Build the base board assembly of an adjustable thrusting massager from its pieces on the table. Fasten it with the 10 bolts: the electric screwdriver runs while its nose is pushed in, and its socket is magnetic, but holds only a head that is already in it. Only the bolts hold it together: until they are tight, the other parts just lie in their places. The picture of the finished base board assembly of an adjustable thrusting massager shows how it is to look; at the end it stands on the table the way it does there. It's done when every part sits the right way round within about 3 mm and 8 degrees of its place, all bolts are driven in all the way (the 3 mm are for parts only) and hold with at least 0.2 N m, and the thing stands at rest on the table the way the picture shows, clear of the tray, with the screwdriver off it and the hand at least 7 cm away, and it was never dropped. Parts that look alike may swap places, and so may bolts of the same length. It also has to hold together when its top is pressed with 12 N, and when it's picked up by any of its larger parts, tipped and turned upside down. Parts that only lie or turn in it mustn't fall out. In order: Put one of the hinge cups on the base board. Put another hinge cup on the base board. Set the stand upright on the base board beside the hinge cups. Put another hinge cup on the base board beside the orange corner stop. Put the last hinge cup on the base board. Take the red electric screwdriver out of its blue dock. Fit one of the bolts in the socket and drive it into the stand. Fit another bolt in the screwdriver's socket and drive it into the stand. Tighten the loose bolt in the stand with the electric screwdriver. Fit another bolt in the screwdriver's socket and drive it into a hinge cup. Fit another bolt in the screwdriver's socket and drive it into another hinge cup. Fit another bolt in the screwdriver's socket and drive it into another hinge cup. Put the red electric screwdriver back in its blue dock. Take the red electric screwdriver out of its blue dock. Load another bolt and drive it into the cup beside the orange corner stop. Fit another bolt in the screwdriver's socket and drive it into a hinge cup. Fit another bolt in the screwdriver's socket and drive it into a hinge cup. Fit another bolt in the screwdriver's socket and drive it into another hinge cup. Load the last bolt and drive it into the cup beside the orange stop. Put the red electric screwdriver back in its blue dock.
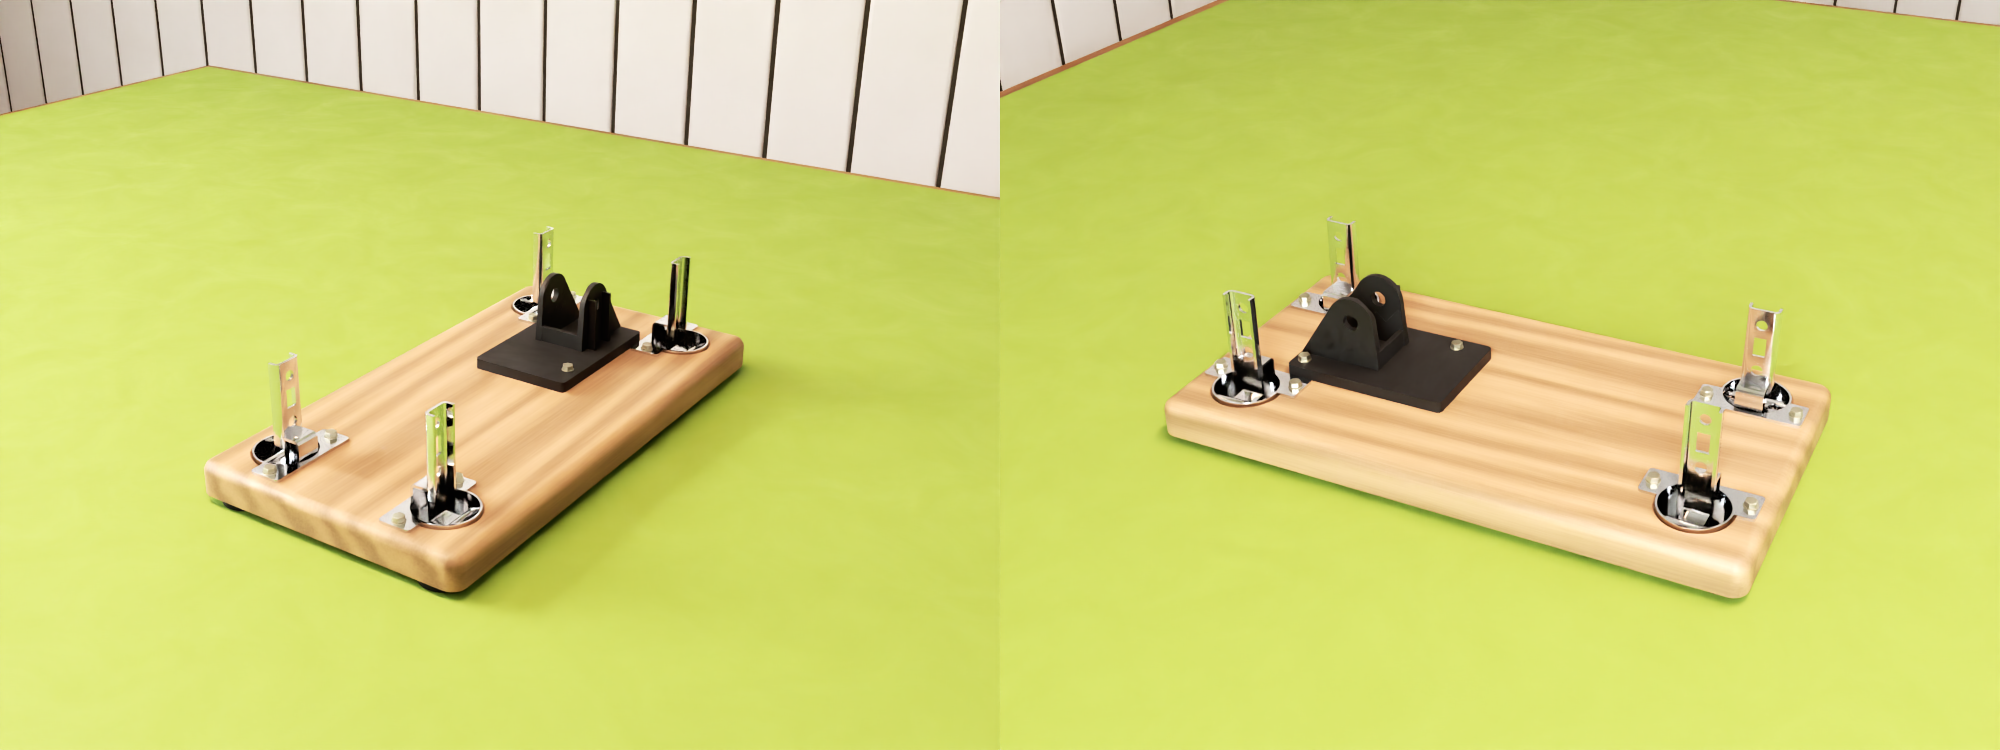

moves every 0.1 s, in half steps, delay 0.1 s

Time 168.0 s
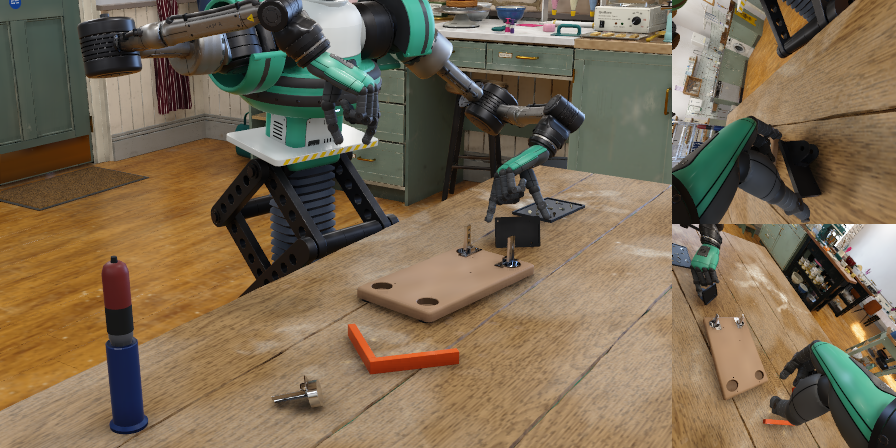C518 R509579598501600501600499491015t515526624i515569626m506543574r490540566l478539559e410548630 L590636673503590457600499506070t515512623i515398625m507457574r490460566l478460559e593602770

hold
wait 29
Lt500497501i500499500
L499500498
L499502498i500502501
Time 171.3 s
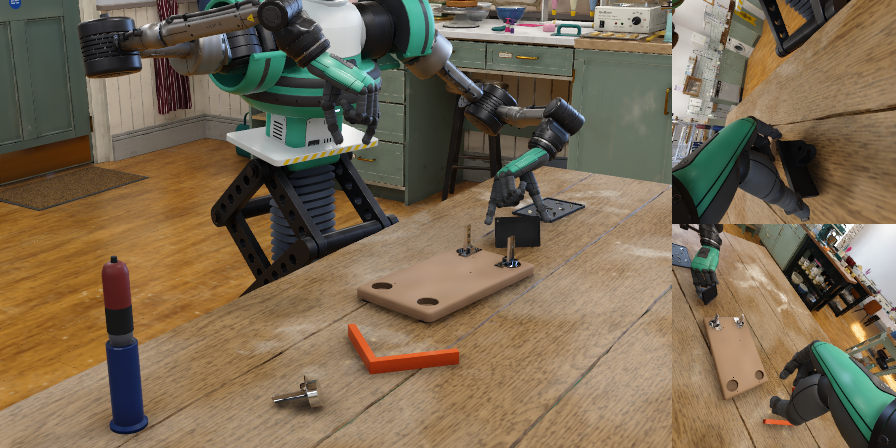C518 R509579598501600501600499491015t515526624i515569626m506543574r490540566l478539559e410548630 L590637673503590457600499506069t515511623i515397625m507457574r490460566l478460559e593602770

Lt500495501i500506501m500500498r500500498l501500499
Lm500500497r500500497l501500498
Lt500498500i500497499m500500501r500500501l500501501
Lt500497501i500497499m500500501r500500501l500500501
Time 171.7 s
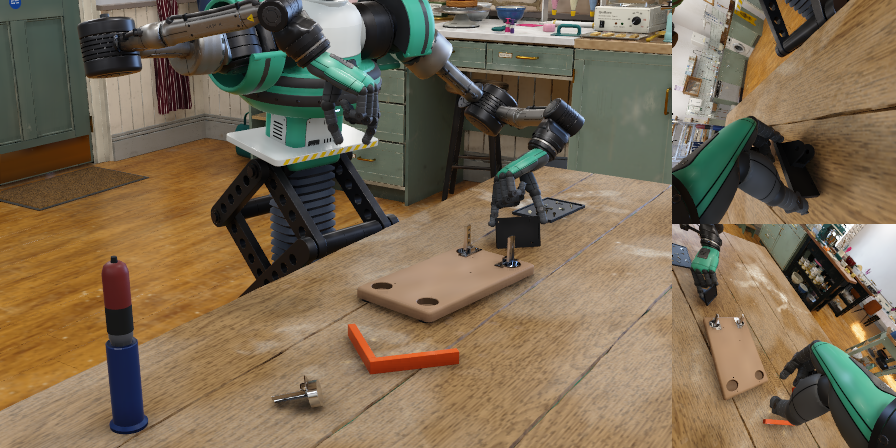C518 R509579598501600501600499491015t515526624i515569626m506543574r490540566l478539559e410548630 L590638672503590457600499506060t515506625i515406627m507457572r490460564l479460558e593602770

Lt500496501i500498500m500500499r500500499l500500499
Lm500500497r500500497
Lm500500497l500500497
Lm500500497r500499498
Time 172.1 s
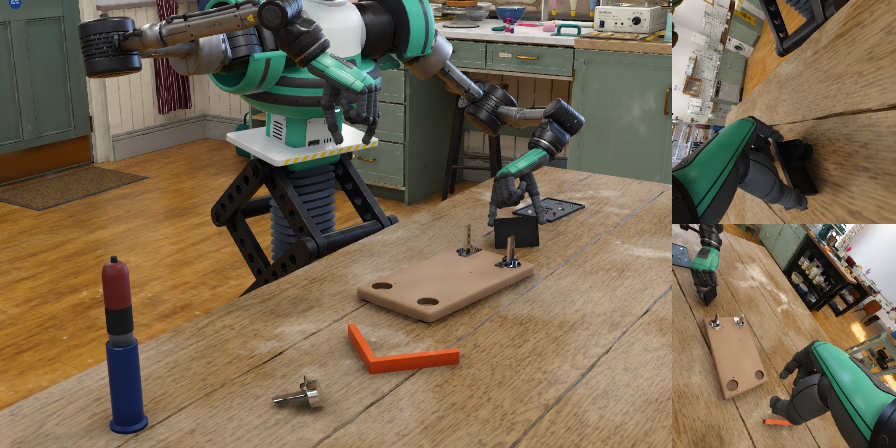C518 R509579598501600501600499491015t515526624i515569626m506543574r490540566l478539559e410548630 L590638672503590457600499506057t515502626i515404627m507457571r491460563l479461557e593602770

Lr499499498l500499498
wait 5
Lr500500499
hold
Lt500497500i500503500
Lt500493501i500507501m500499498r500499498l501500499
Lt500492501i500508501m500500497l500499498
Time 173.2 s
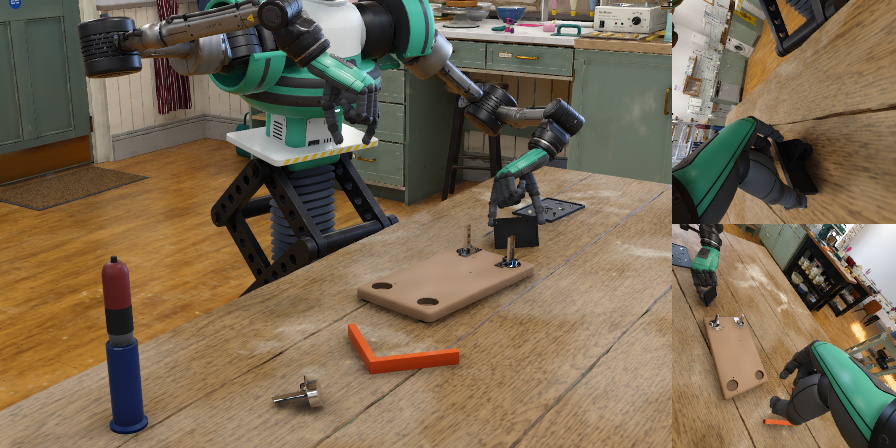C518 R509579598501600501600499491015t515526624i515569626m506543574r490540566l478539559e410548630 L590638672503590457600499506055t515501626i515405627m507457568r490459560l478460555e593602770

Lt500497501i500503501m500500497r500499498
Lt500495500i500504500m500499498r500499498
Lt500494500i500505500l500500499
Lt500493500i500506500m500499499
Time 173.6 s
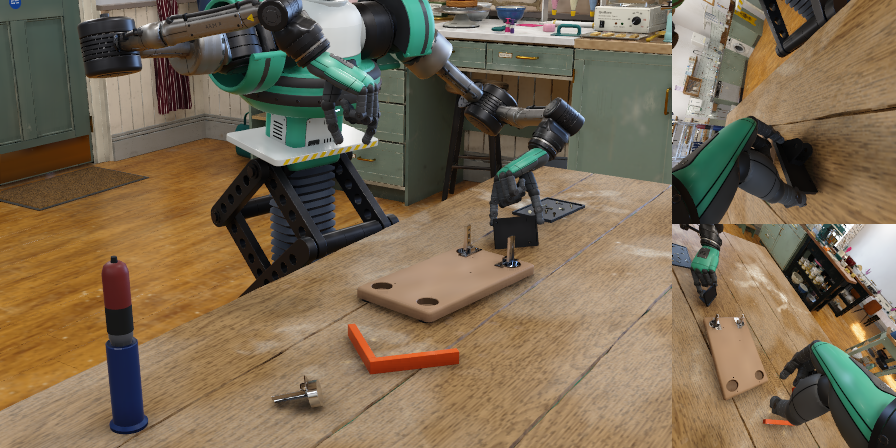C518 R509579598501600501600499491015t515526624i515569626m506543574r490540566l478539559e410548630 L590637673503590457600499506051t515498626i515409627m507456565r490458558l478459553e593602770

Lt500493500m500500498r500499499l501500499
Lt500493500i500505500
Lt500493500r500500499
Lt500492500i500506500r500500499l500499499
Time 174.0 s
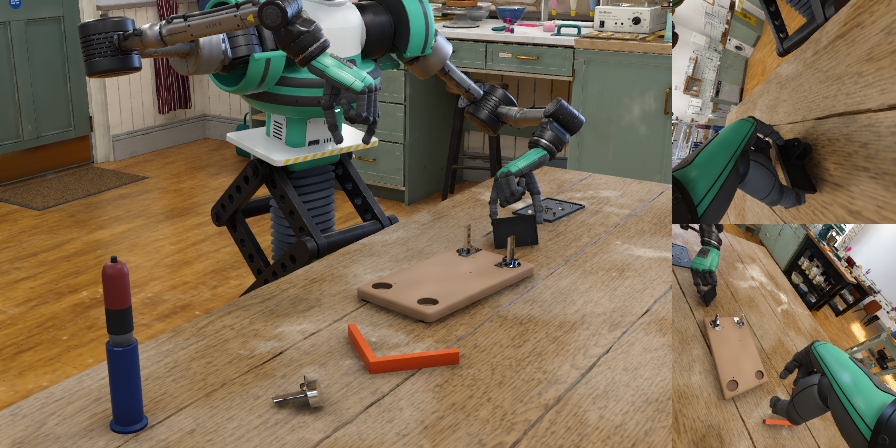C518 R509579598501600501600499491015t515526624i515569626m506543574r490540566l478539559e410548630 L590637673503590457600499506049t515497625i515411627m507455563r490457557l479459552e593602770

Li500507500
Lt501492500i501507500
Lt501491500i501507500
Li501508500
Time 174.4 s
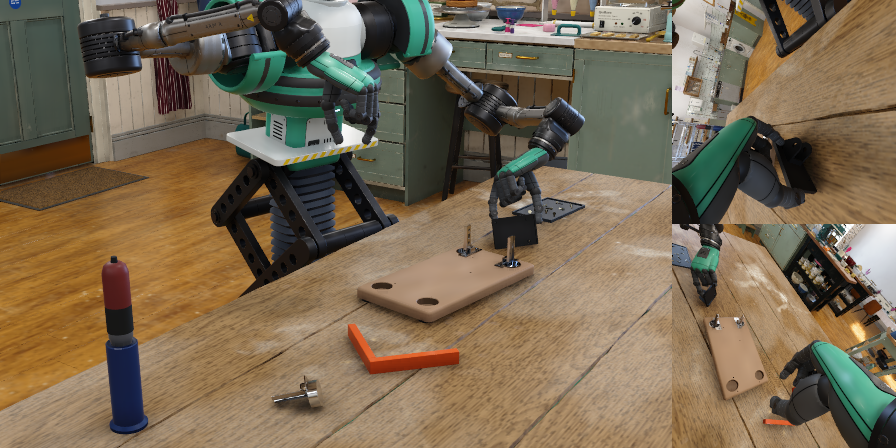C518 R509579598501600501600499491015t515526624i515569626m506543574r490540566l478539559e410548630 L590637673503590457600500506047t515496625i515412626m507455563r490457556l478458551e593602770

Lt500490500
Lt500490500i500508500
Lt500489500i500508500
Li500508500
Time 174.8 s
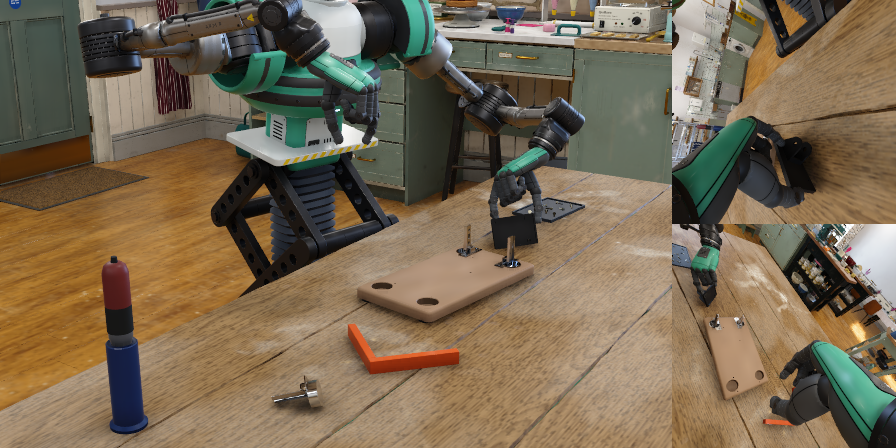C518 R509579598501600501600499491015t515526624i515569626m506543574r490540566l478539559e410548630 L590637673503590457600500506044t515494625i515414626m507455563r490457556l478458551e593602770

hold
Lt501489499i501508499
Lt501488499
hold
hold
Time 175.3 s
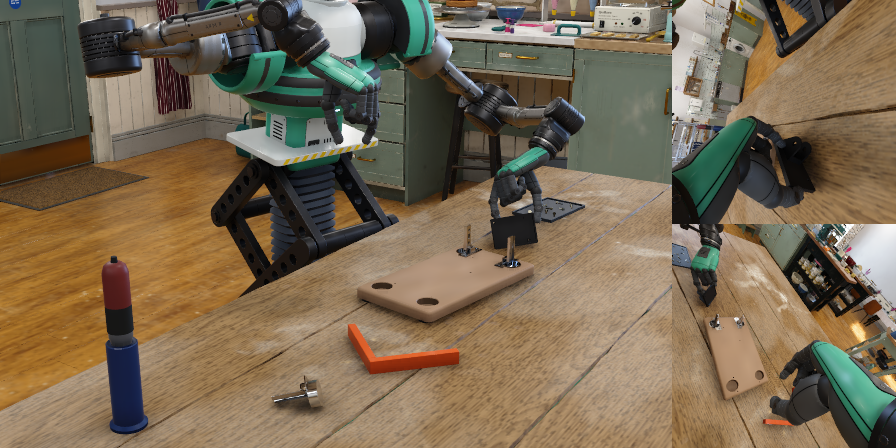C518 R509579598501600501600499491015t515526624i515569626m506543574r490540566l478539559e410548630 L590637673503590457600500506041t515492624i515418625m507455563r490457556l478458551e593602770

Lt500487499i500510499
hold
Lt501487499i501510499
Lt501487498i501508499
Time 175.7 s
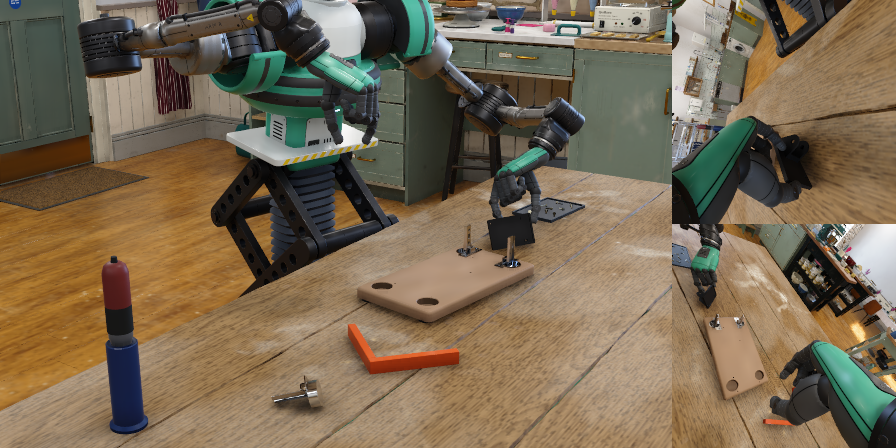C518 R509579598501600501600499491015t515526624i515569626m506543574r490540566l478539559e410548630 L590637673503590457600500506031t515485624i515424625m507455563r490457556l478458551e593602770

hold
hold
Lt501487498i501509499
hold
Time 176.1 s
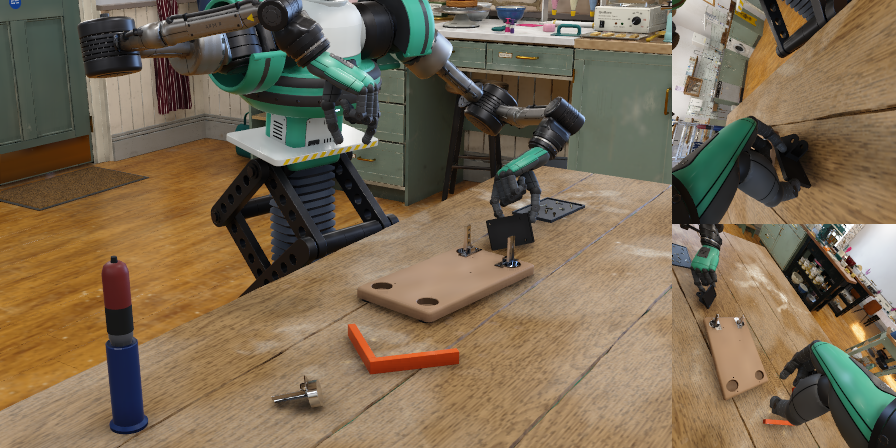C518 R509579598501600501600499491015t515526624i515569626m506543574r490540566l478539559e410548630 L591637673503590457600500506027t515483624i515426624m507455563r490457556l478458551e593602770

hold
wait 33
Lt501494500i500500501m500500501r500500501l501501501
Lt500511503i499485503m500501506r500502504l501502503
Lt501524501i500469501m500499508r500503508l501503505
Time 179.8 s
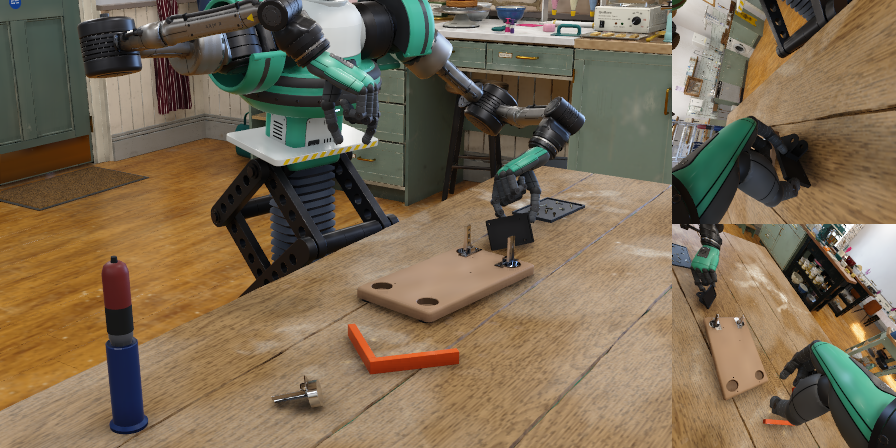C518 R509579598501600501600499491015t515526624i515569626m506543574r490540566l478539559e410548630 L590637673503590457600500506025t515482624i515429624m507455563r490457556l478458551e593602770

Lt500528498i500470499m500501509r500501505l500501504
Li501477494m499500506r500500502l500501503
Li500492498r500500502
Lm500500501r500501503l500500502
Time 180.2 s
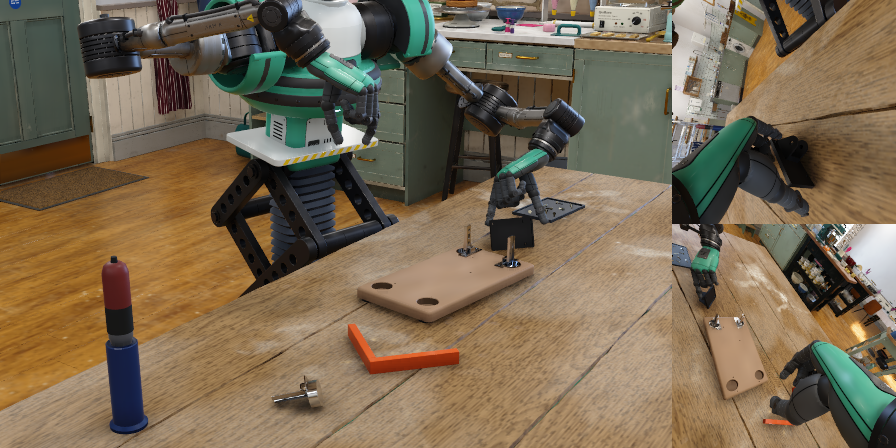C518 R509579598501600501600499491015t515526624i515569626m506543574r490540566l478539559e410548630 L590638672503590457600499506069t515510624i515396624m506456573r490459563l479461556e593603770

Lr500500502l500500502
Li500501500r500500502
Lr500500501l500500502
Ll500500501
hold
Li500499500
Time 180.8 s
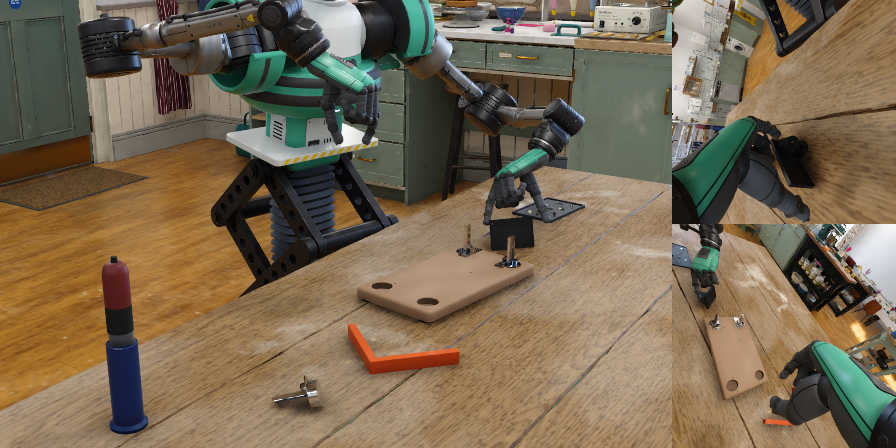C518 R509579598501600501600499491015t515526624i515569626m506543574r490540566l478539559e410548630 L590638672503590457600499506073t515513623i515394623m506456574r490460566l479461560e593602770

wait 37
L500492500
L500480500
L500472500
L500468500
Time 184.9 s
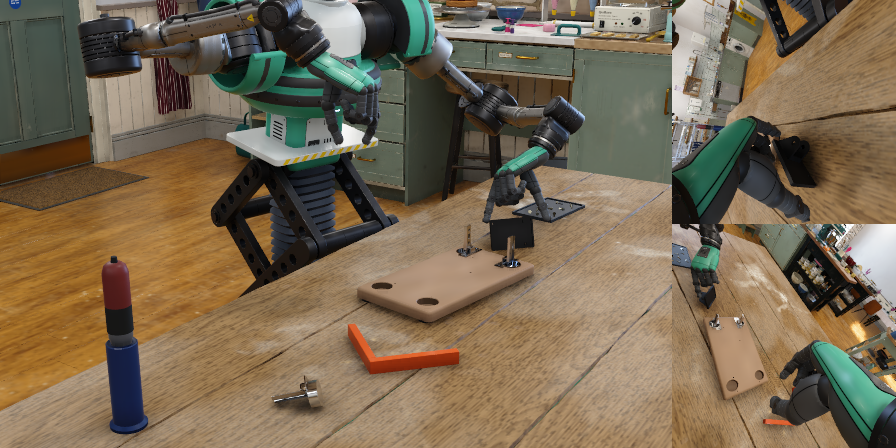C518 R509579598501600501600499491015t515526624i515569626m506543574r490540566l478539559e410548630 L590636672503590457600499506073t515513623i515394623m506456574r490460566l479461560e593602769

L499470503
L499474503
L500484500
L500492500
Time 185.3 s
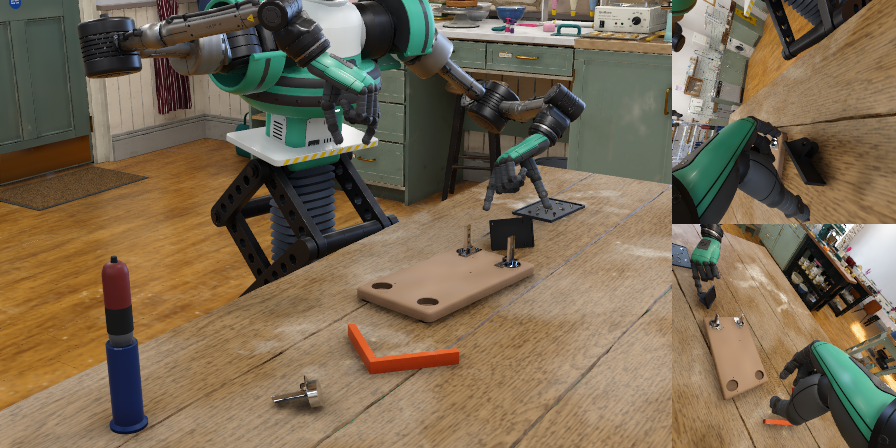C518 R509579598501600501600499491015t515526624i515569626m506543574r490540566l478539559e410548630 L590630673503590457600499506073t515513623i515394623m506456574r490460566l479461560e594601769

hold
hold
hold
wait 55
L498500497504496500500
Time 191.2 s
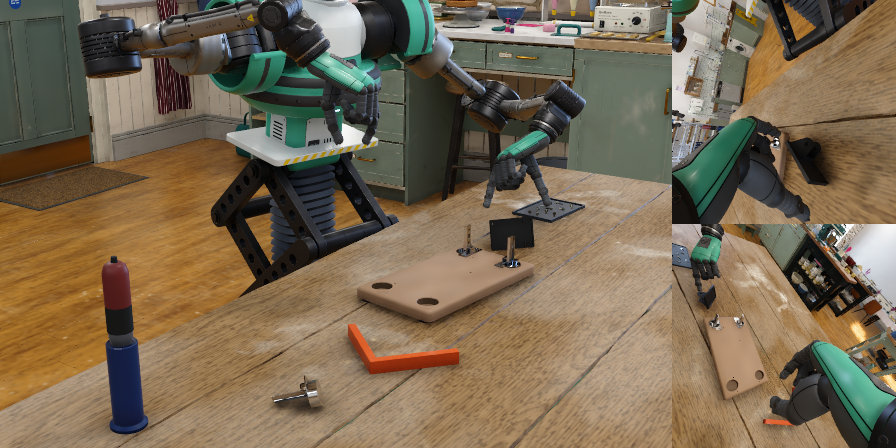C518 R509579598501600501600499491015t515526624i515569626m506543574r490540566l478539559e410548630 L590629673503590457600499506073t515513623i515394623m506456574r490460566l479461560e595600769

L496502493510492501500
L491504489518486504500
L488504484523482503500
L486504483523480503500
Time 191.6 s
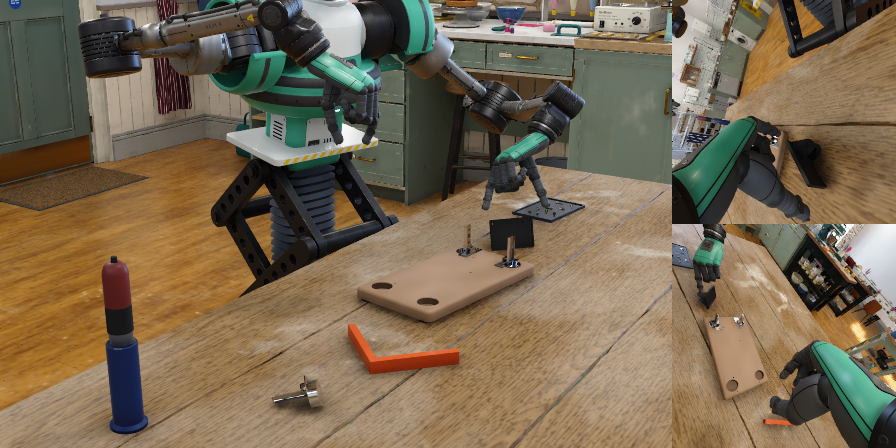C518 R509579598501600501600499491015t515526624i515569626m506543574r490540566l478539559e410548630 L589630671505594466599500513073t515513623i515394623m506456574r490460566l479461560e595601766

L488504486520482503500
L492512491515488503500
L498520497
L500522500
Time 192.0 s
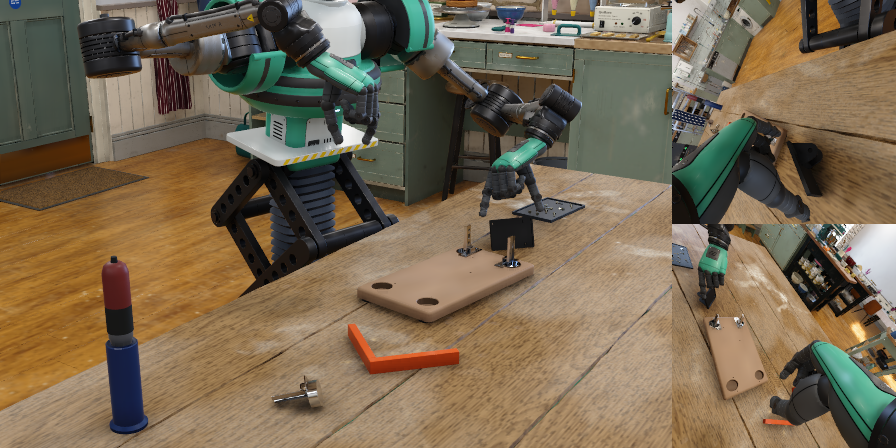C518 R509579598501600501600499491015t515526624i515569626m506543574r490540566l478539559e410548630 L587632669506598480597499524073t515513623i515394623m506456574r490460566l479461560e595601761

L500520500500500500500
L500518500
L500516500
L500510500
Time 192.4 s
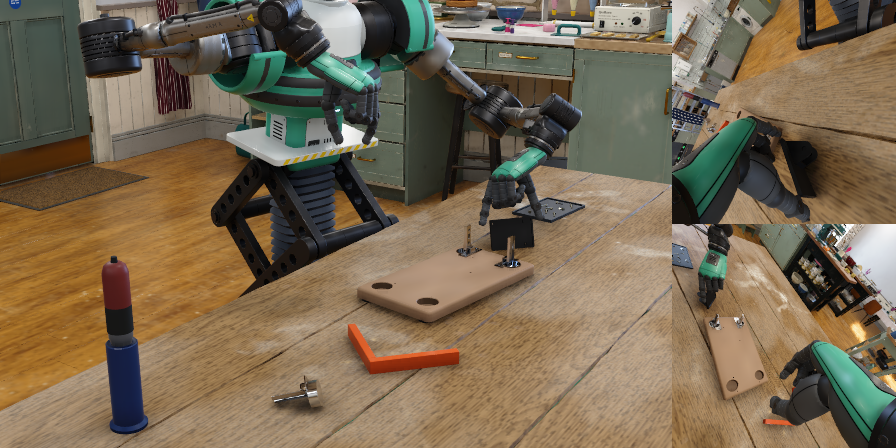C518 R509579598501600501600499491015t515526624i515569626m506543574r490540566l478539559e410548630 L587636669505598480597500524073t515513623i515394623m506456574r490460566l479461560e594602760

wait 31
Lt500496501i500504501
L498500501t500499501i500501501
Lt500497501i500503501
L499500503t500499500i500501500
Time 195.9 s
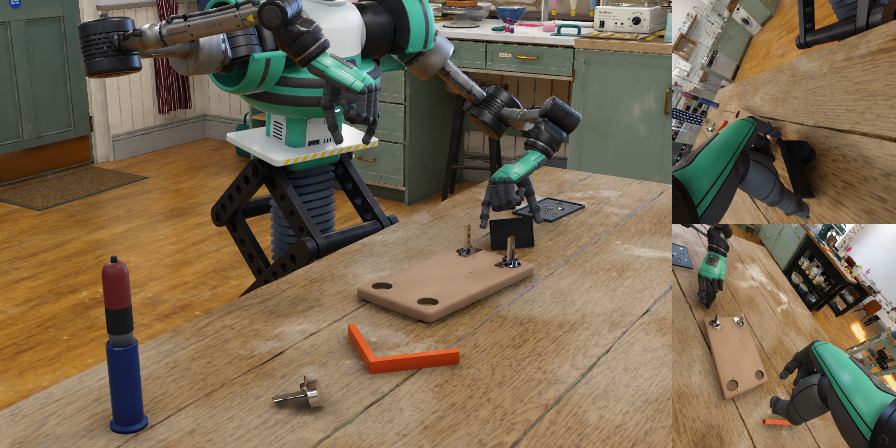C518 R509579598501600501600499491015t515526624i515569626m506543574r490540566l478539559e410548630 L587637669505598480597500524070t515511623i515396624m506456574r490460566l479461560e594602761

L501500502i500502501
Lt500498501
Lt500499501
Lt500497501i500503501
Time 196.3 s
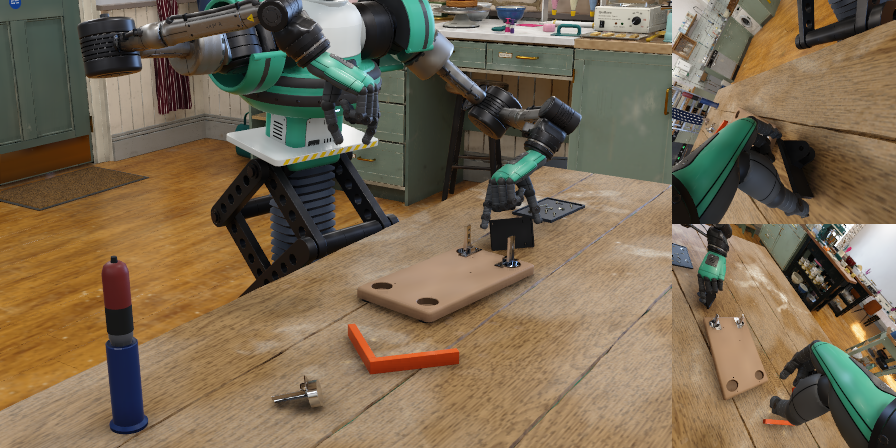C518 R509579598501600501600499491015t515526624i515569626m506543574r490540566l478539559e410548630 L587637669505598480597499524067t515509624i515398625m506456574r490460566l479461560e594602761

Lt500495501i500504501
Lt500491502i500507502m500500497r500500497l500500498
Lt500491502i500507502l501500497
Lm500500497r500500497
Lt500493501i500506501m500500497r500500497l501499497
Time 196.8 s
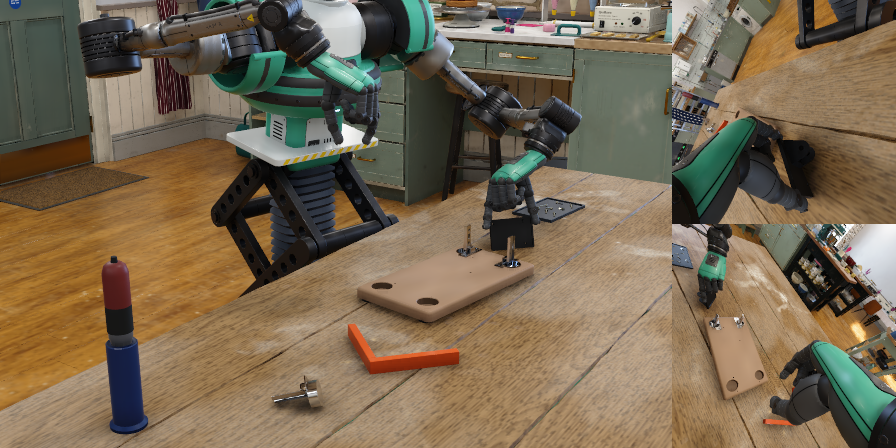C518 R509579598501600501600499491015t515526624i515569626m506543574r490540566l478539559e410548630 L587637669505598480597499524060t515504625i515402626m506456572r490460564l479461558e594602761

Lm500500497r500500497
Lm500500497r500500497l500500498
Lt500493501i500506502m500500497r500500497l500500498
Lm500500497l500500498
Lm500500497r500499498l500499498
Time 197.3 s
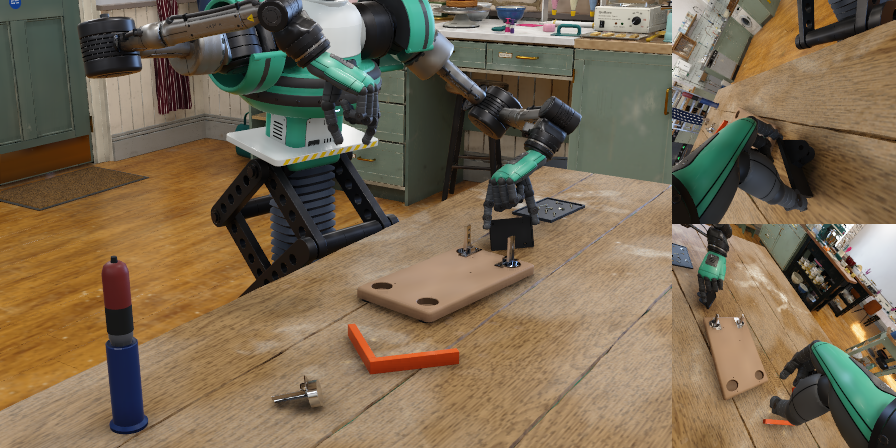C518 R509579598501600501600499491015t515526624i515569626m506543574r490540566l478539559e410548630 L587637669506598480597499524059t515503625i515402626m506456567r490460560l479460554e594602761

Lm500500497
Lm500499498r499499498l500499499
Lm500499498l500499499
Lr500499499
Lr500498499
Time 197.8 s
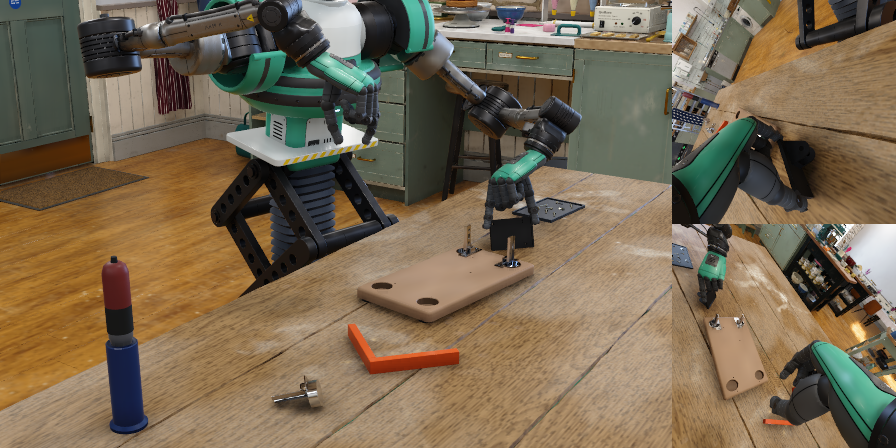C518 R509579598501600501600499491015t515526624i515569626m506543574r490540566l478539559e410548630 L587637669505598480597500524060t515504625i515403626m506455563r490459557l478459551e594602761

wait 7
Lt501492501
hold
hold
hold
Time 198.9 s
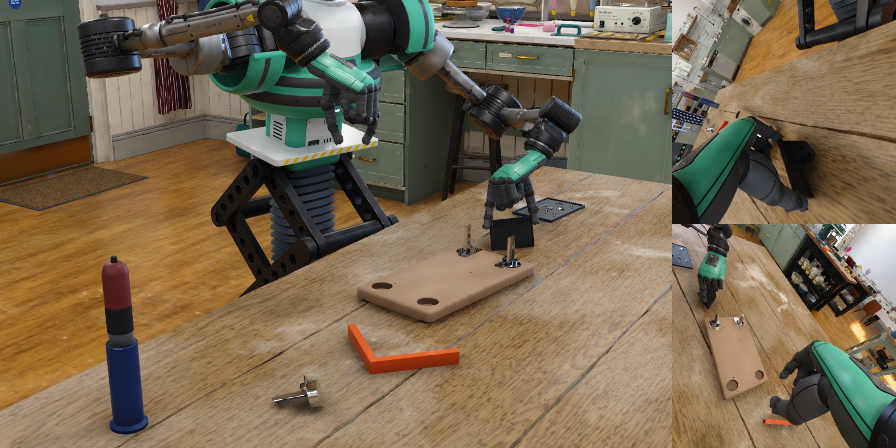C518 R509579598501600501600499491015t515526624i515569626m506543574r490540566l478539559e410548630 L587637669505598480597500524060t515504625i515403626m506455562r490457556l478458551e594602761

Lt500493501
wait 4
Lt499492501
hold
hold
hold
Lt501492501
hold
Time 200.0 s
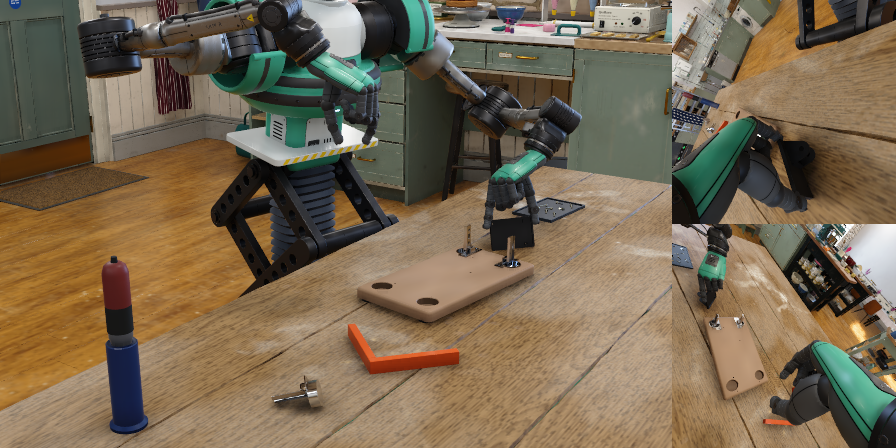C518 R509579598501600501600499491015t515526624i515569626m506543574r490540566l478539559e410548630 L587637669505598480597500524059t515503625i515403626m506455562r490457556l478458551e594602761

hold
Lt500493501
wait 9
L500494500t500491501i500507501
L500484500
L500474500500496500500
L500468500500490500500t500489502i500504501
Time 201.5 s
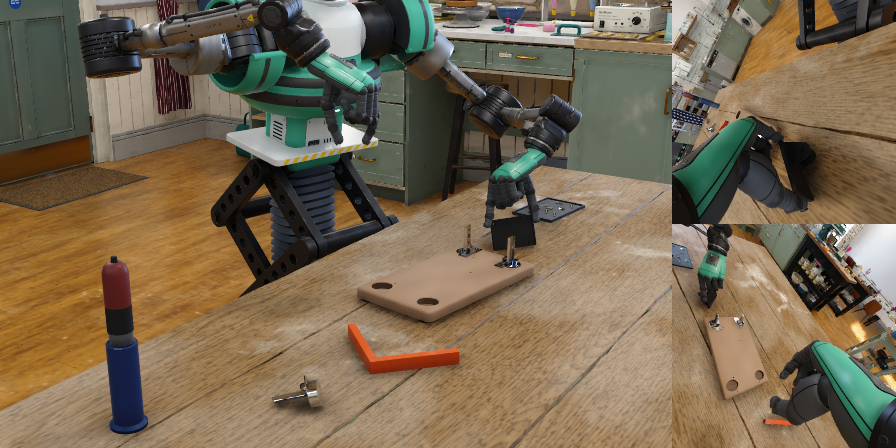C518 R509579598501600501600499491015t515526624i515569626m506543574r490540566l478539559e410548630 L587636669505598480597500524059t515504625i515405627m506455562r490457556l478458551e594602761

L501474497500482500500
L503488494500472500500
L503500494500466500500t500491501i500506501
L505500493500462500500t500493501
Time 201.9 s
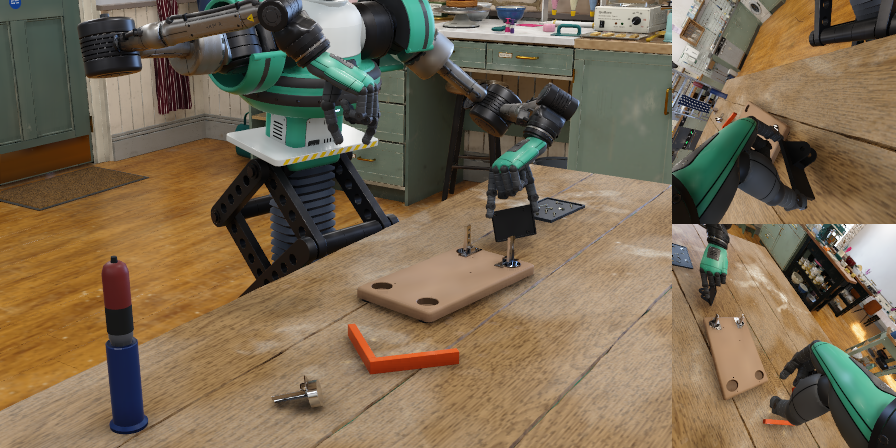C518 R509579598501600501600499491015t515526624i515569626m506543574r490540566l478539559e410548630 L588631669508598481593499536057t515502625i515403626m506455562r490457556l478458551e594601763

L505500493500462500500
L505500493499462498500
L503502494499462498500
L505500493500460500500t500492501
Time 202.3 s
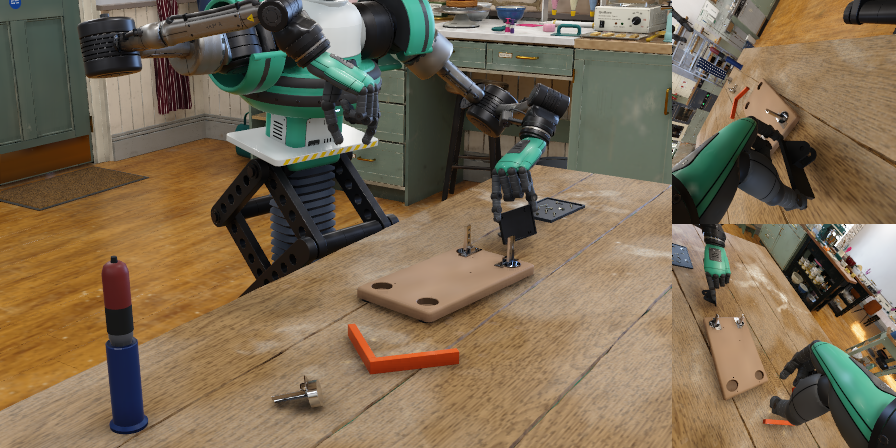C518 R509579598501600501600499491015t515526624i515569626m506543574r490540566l478539559e410548630 L589631667513598484580499561057t515502625i515404626m506455562r490457556l478458551e593602767

L505500493500462500500
L505502493498462501500
L506500494498462501500
L506500494499462503500
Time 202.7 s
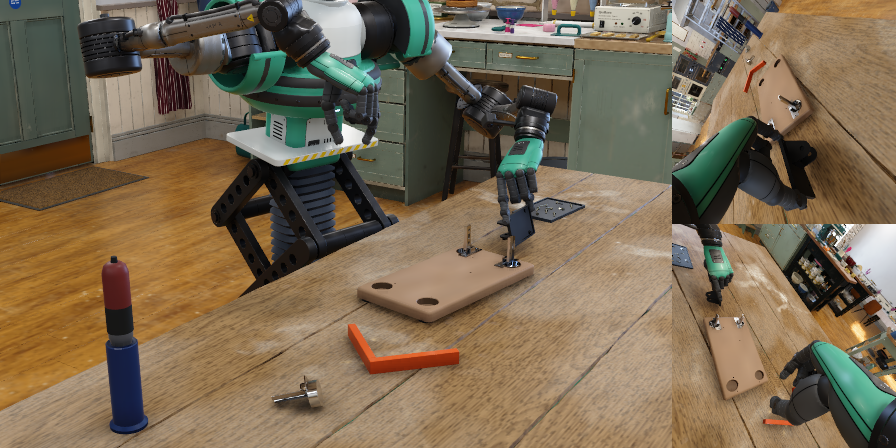C518 R509579598501600501600499491015t515526624i515569626m506543574r490540566l478539559e410548630 L590632665517598488559500581057t515501625i515404626m506455562r490457556l478458551e591604769

L507500492498462505500
L506502490499462507500
L507502492499464510500
L508500493499464510500
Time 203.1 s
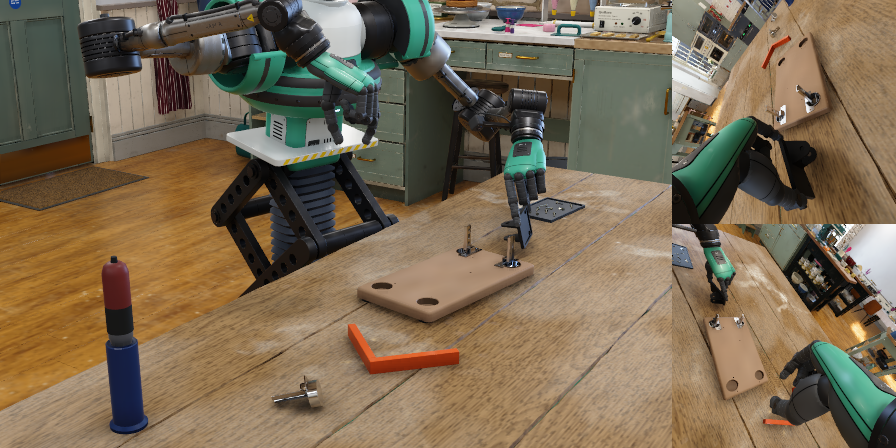C518 R509579598501600501600499491015t515526624i515569626m506543574r490540566l478539559e410548630 L591632664516598492534502594057t515501625i515403626m506455562r490457556l478458551e589606770

L508500493498464513500
L506500494496464514500
L508500493497466515500
L508500493495466516500
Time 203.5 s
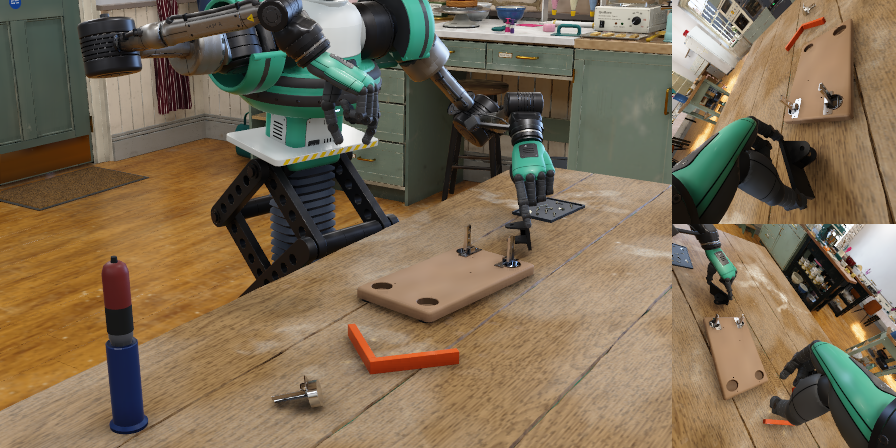C518 R509579598501600501600499491015t515526624i515569626m506543574r490540566l478539559e410548630 L593632663508599494508506600057t515501625i515403626m506455562r490457556l478458551e586609770

L509500495496468518500
L509500495495468519500
L509500495496468521500
L509502495496468521500
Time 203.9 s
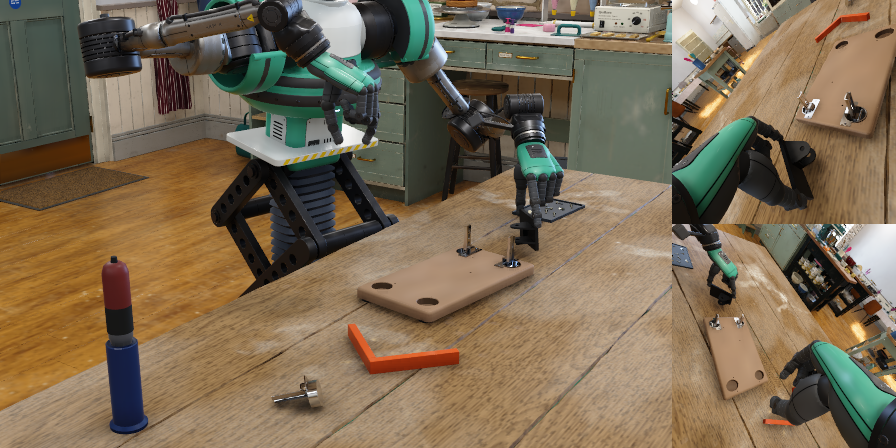C518 R509579598501600501600499491015t515526624i515569626m506543574r490540566l478539559e410548630 L594632661496600491483508598057t515501625i515403626m506455562r490457556l478458551e582612769

L508500493495468519500
L507500496493468520500
L507500496494470522500
L507502496494470522500
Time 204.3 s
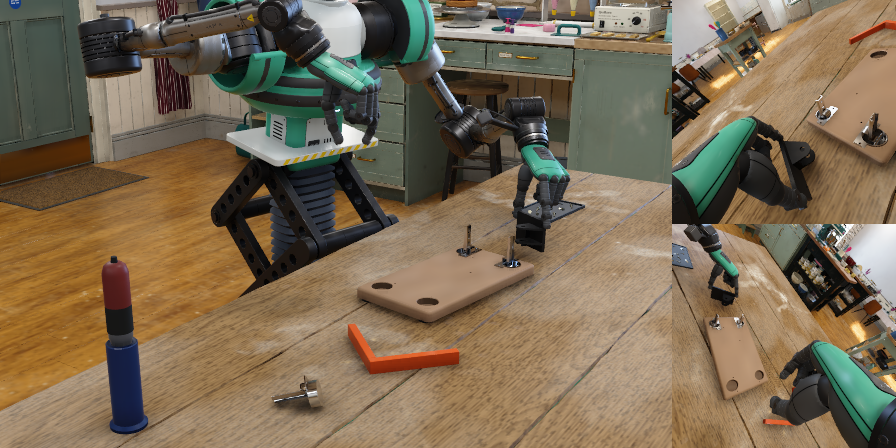C518 R509579598501600501600499491015t515526624i515569626m506543574r490540566l478539559e410548630 L595632660484597484459508591057t515501625i515403626m506455562r490457556l478458551e578615768

L507504496495468519500
L507502496495468519500
L505500497495474516500
L503502498496480514500
